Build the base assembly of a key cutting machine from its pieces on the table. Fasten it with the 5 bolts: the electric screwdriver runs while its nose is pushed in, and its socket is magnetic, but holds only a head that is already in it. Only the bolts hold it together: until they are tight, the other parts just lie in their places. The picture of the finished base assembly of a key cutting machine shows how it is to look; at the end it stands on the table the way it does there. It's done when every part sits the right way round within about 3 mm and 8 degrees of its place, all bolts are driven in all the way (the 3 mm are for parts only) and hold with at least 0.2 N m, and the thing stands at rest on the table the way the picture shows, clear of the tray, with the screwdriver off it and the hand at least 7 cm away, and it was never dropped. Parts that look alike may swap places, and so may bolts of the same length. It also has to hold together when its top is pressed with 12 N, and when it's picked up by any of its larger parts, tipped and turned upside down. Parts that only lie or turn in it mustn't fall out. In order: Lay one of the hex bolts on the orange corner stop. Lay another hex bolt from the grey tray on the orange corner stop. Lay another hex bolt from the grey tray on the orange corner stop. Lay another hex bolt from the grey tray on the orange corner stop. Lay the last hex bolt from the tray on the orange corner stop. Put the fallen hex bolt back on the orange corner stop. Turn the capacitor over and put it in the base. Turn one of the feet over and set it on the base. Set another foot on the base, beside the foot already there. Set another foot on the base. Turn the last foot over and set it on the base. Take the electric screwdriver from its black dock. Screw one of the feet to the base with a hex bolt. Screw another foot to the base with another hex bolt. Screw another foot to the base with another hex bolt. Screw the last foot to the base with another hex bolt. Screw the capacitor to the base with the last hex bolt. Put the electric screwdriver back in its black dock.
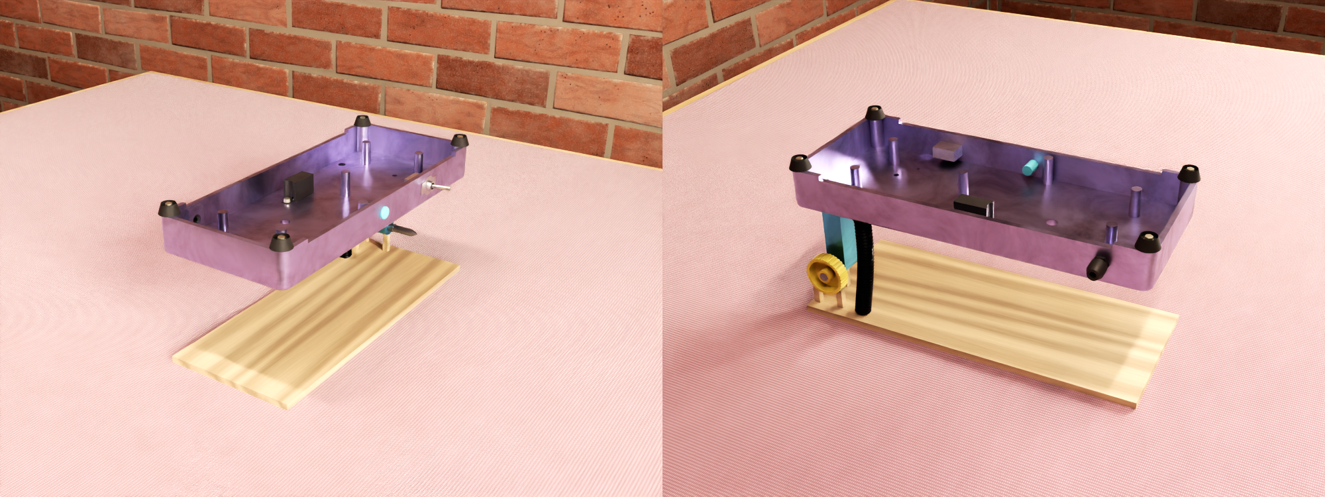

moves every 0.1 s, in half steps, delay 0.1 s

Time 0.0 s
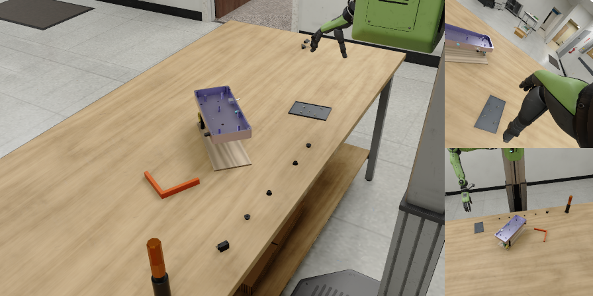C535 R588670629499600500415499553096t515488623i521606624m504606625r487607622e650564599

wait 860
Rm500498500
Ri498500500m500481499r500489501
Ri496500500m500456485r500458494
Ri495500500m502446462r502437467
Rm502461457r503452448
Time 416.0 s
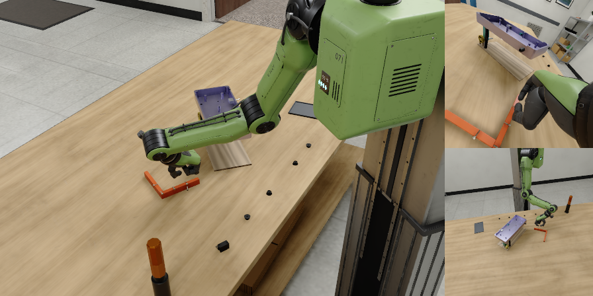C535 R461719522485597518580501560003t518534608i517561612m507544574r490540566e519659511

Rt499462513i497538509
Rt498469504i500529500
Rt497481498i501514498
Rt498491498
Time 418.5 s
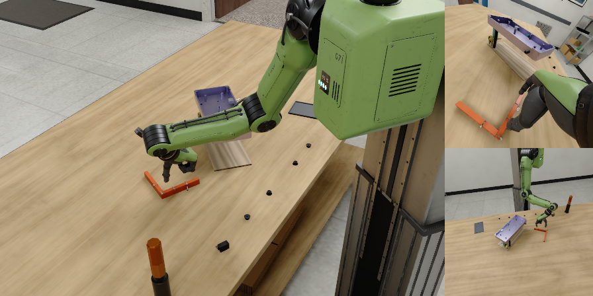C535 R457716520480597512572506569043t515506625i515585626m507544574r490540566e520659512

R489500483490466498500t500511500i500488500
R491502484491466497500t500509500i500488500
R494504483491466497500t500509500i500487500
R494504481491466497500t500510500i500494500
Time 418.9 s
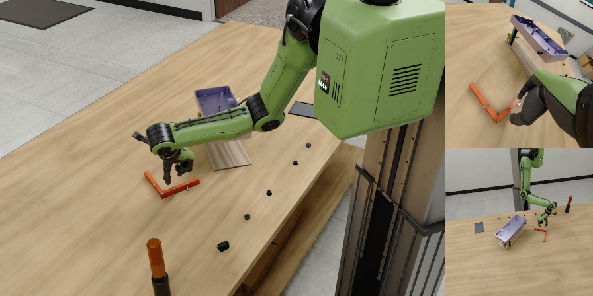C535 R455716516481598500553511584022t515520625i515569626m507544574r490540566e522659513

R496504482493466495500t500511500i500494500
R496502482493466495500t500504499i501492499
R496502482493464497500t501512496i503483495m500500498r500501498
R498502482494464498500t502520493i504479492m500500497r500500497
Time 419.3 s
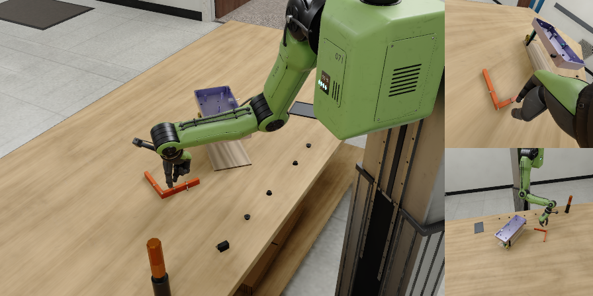C535 R455717512485598489530515594006t515530624i516559625m507544574r490540565e525660514

R500502483495466496500t501514496i502489495m500500497r500500497
R498502482495466496500t501505499i500498499m500500497r500500497
R498504482495464496500t500493503i498512504m499500504r500500503
R498502482497464497500m500499504
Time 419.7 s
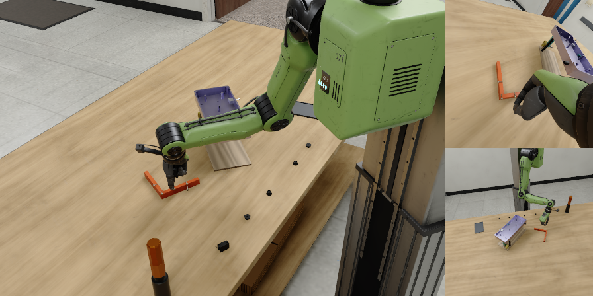C535 R455717508492598482504518598000t515539622i517551622m507544570r490540562e528660515

R500500483497464497500
R501500481497464497500i499503500m500500501
R501502481499464497500
R502502484499466497500
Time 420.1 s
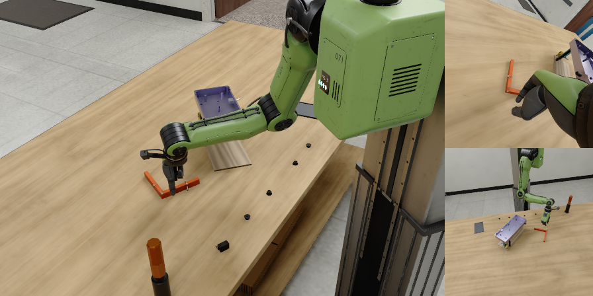C535 R455717504500598479477520595005t515532625i516561625m506543574r490540566e530661515

R502502484501466498500
R500502483501464498500
R502502484501464498500
R502502484502464501500
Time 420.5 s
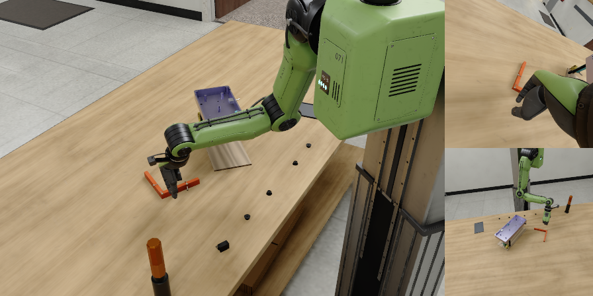C535 R456718501508598481453521586005t515532625i516561625m506543575r490540566e533661516

R504502484502466501500
R503502486503466499500
R503502486504464500500
R503502486504464501500
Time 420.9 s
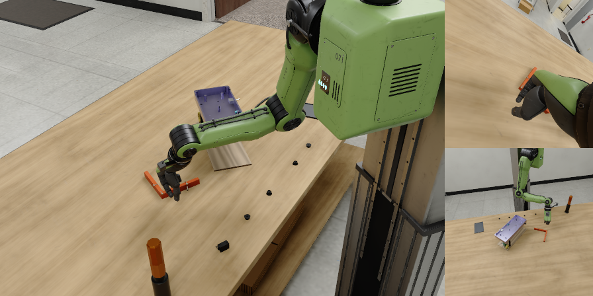C535 R457718498513598485432519570005t515532625i516561625m506543575r490540566e536661516

R503504486504464501500
R505504487504466501500
R505504487506466502500
R503502486506464502500
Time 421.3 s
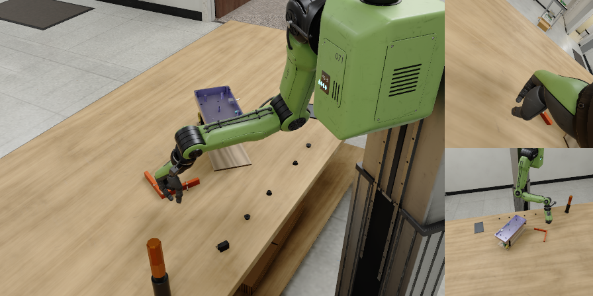C535 R458719496515599492415517550005t515532625i516561625m506543575r490540566e539661516

R503502486507464503500
R503504486507466503500
R503506486507466505500
R502504488507466505500
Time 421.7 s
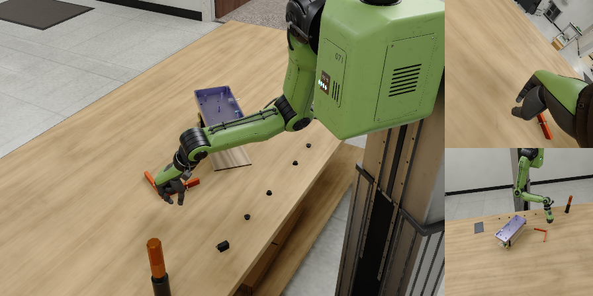C535 R458720493514599502404513526005t515532625i516561625m506543575r490540566e542662516

R502504490509466505500
R502504490509466505500
R502504490511468506500
R502502490511466506500
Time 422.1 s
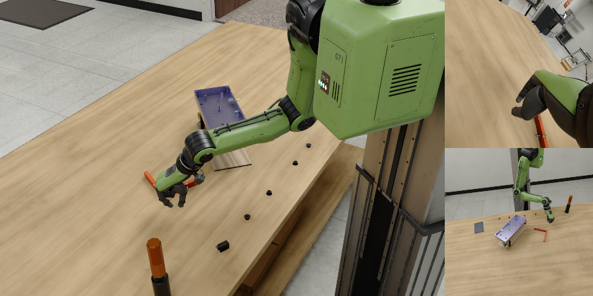C535 R459721492508599512400508501005t515532625i516561625m506543575r490540566e545662516

R502504490510466508500
R502504490512468509500
R502502490512468509500
R500500489512468509500
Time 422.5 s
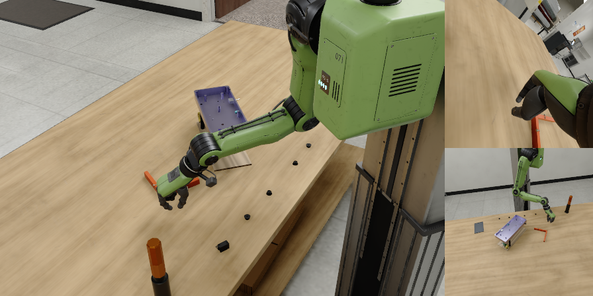C535 R458721491498598521403503476005t515532625i516561625m506543575r490540566e548662516

R502502490514468509500
R501500492513470511500
R499500491513470511500
R500500489515470512500
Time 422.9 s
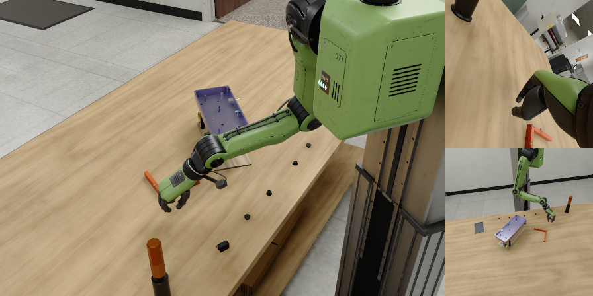C535 R458721489486595528410500456005t515532625i516561625m506543575r490540566e551662516

R502500490515470512500
R502498490517470513500
R502496490516472514500
R499494491516474514500
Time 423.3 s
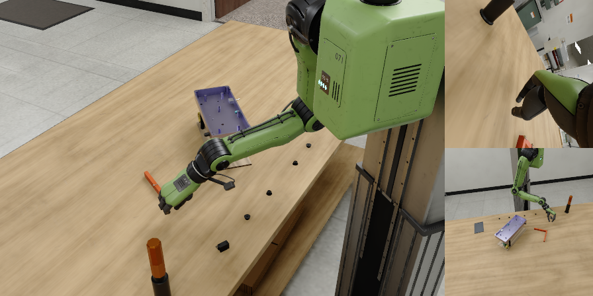C535 R457721487468588535424498434005t515532625i516561625m506543575r490540566e554662515

R498496493514476514500
R500496494512478513500
R502494494513482511500
R502494494510486508500
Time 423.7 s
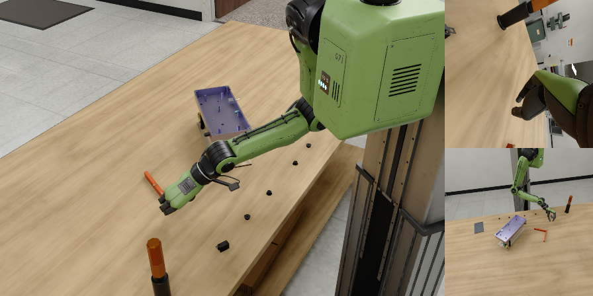C535 R456719486453580537437499422005t515532625i516561625m506543575r490540566e557661515

R501496496506490507500
R501498498503494503500
R501500498502498501500
hold
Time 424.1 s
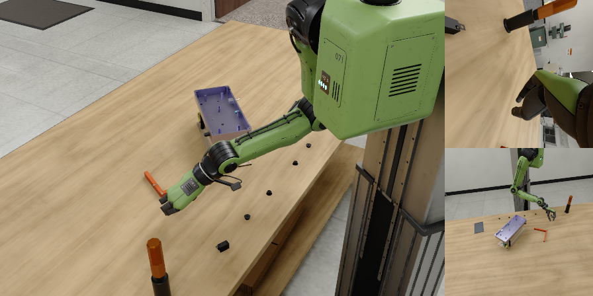C535 R456718486448577537443500418005t515532625i516561625m506543575r490540566e558661515

R498500499
hold
hold
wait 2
R502500505 B500500491
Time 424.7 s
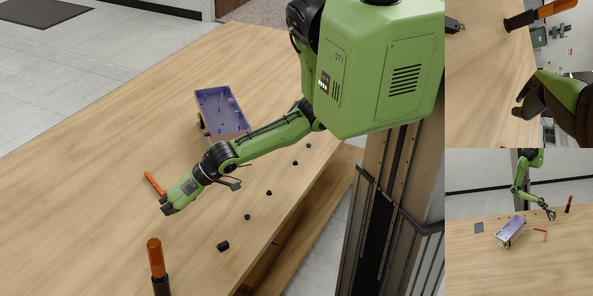C535 R456718485448577537443500418005t515532625i516561625m506543575r490540566e558661515

R505500521498504499500 B500500474
R510498542497506497500 B500500456
R514498554498508495500 B500500445
R516500549498508495500 B500500440
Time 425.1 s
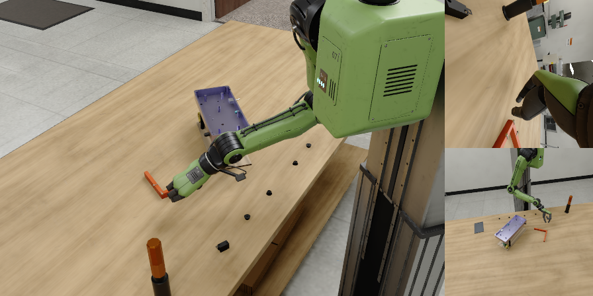C535 R462718503454578542433501426005t515532625i516561625m506543575r490540566e563659521

R508500529 B500500443
R500500504 B500500453
R490498481501498503500 B500500470
R478498462503494503500
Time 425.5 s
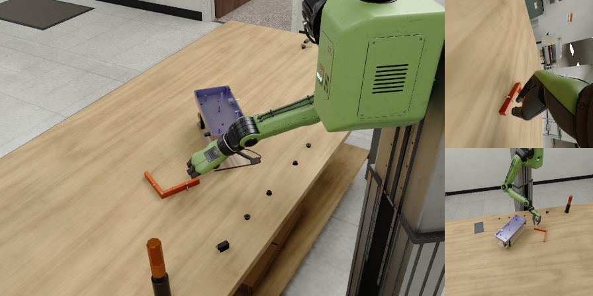C535 R474718524463579549420501439005t515532625i516561625m506543575r490540566e577656528

R473500452505492504500
R476502455503494503500
R487500472502496501500
R496500488502498501500
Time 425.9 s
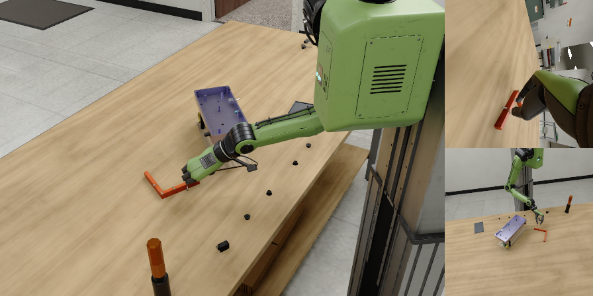C535 R470718516460577549423500436005t515532625i516561625m506543575r490540566e576660519

hold
hold
hold
hold
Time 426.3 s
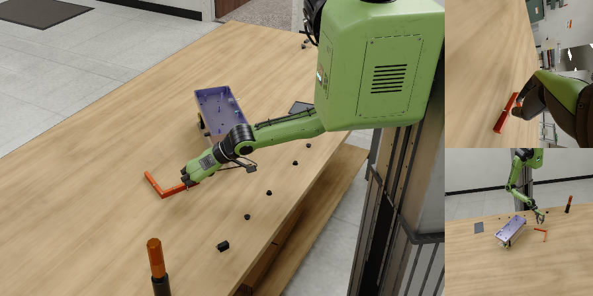C535 R469718515459577549423500436005t515532625i516561625m506543575r490540566e576661518

hold
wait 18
R497502501
R493514506497506497500
R487528512493512495500
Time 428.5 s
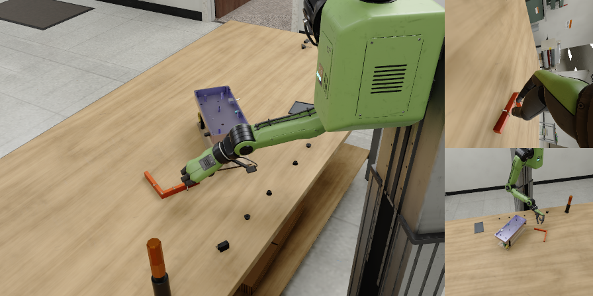C535 R469719515459577549423500436005t515532625i516561625m506543575r490540566e576661517

R484532515493512495500
R484528515497508497500
R489522511
R495514507
